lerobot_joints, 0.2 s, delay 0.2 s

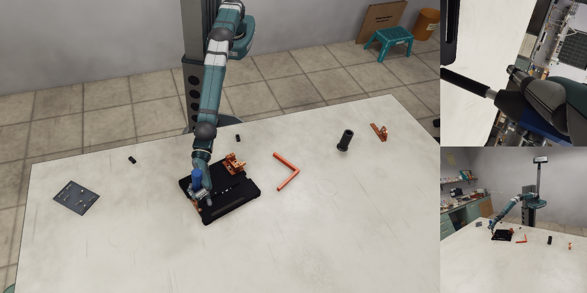R joints 85 74 47 -10 -73, 114 -867 151, -51 -73 -46, 82 -57 0, 0, tips 67 96 78, 21 34 82, 4 31 72. Torso joints 636. Base. Camera 350 -1351 1047, -16 63 -76, 97 25 0
{"j1.pos": 84.6, "j2.pos": 74.4, "j3.pos": 47.0, "j4.pos": -9.9, "j5.pos": -72.7, "grip.pos": 0, "thumb_x.pos": 66.6, "thumb_y.pos": 95.7, "thumb_z.pos": 78.4, "index_x.pos": 20.6, "index_y.pos": 34.0, "index_z.pos": 82.1, "middle_x.pos": 4.4, "middle_y.pos": 30.8, "middle_z.pos": 72.0, "t1.pos": 635.8, "forward.pos": 0.0, "left.pos": 0.0, "turn_left.pos": 0.0}

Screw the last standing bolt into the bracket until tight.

{"j1.pos": 84.6, "j2.pos": 74.1, "j3.pos": 47.3, "j4.pos": -9.8, "j5.pos": -72.6, "grip.pos": 0, "thumb_x.pos": 63.6, "thumb_y.pos": 95.6, "thumb_z.pos": 80.2, "index_x.pos": 21.9, "index_y.pos": 34.7, "index_z.pos": 71.5, "middle_x.pos": 5.6, "middle_y.pos": 34.1, "middle_z.pos": 61.7, "t1.pos": 636.1, "forward.pos": 0.0, "left.pos": 0.0, "turn_left.pos": 0.0}
